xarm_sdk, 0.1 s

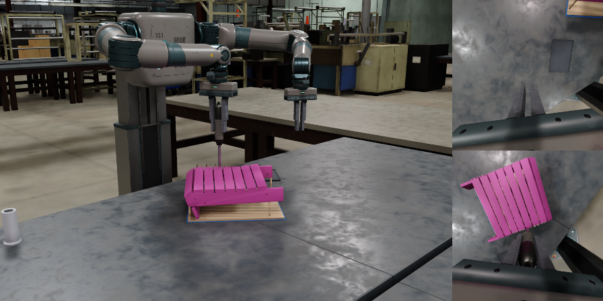R 508 -74 242, 0 0 -100, -92 -38 0, 30. L 505 379 181, 0 0 -100, -48 -88 0, 12. Base. Camera 1766 -1171 582, -72 65 -24, 67 74 -1
right.set_servo_cartesian([507.9, -74.1, 242.3, 180.0, 0.1, -67.5])
right.set_gripper_position(199)
left.set_servo_cartesian([504.8, 379.1, 180.5, 179.7, -0.1, -28.5])
left.set_gripper_position(80)
base.move(0.0, 0.0, 0.0)

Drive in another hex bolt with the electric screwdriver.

right.set_servo_cartesian([508.1, -74.8, 239.1, 180.3, 0.2, -67.6])
right.set_gripper_position(2)
left.set_servo_cartesian([505.1, 379.2, 180.3, 179.8, -0.1, -28.5])
